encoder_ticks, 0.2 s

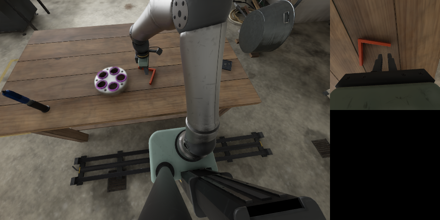R joints -11 25 14 105 -8 51 126, 495 189 106, 1 0 -100, -99 11 -1, 15. Torso joints 404. Base. Camera -9 142 632, 40 -5 -91, -13 -99 0
1918,2327,2208,3243,1961,2630,3476,15,404,0,0,2048

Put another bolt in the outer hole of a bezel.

2018,2279,2216,3326,2037,2567,3369,12,404,0,0,2048
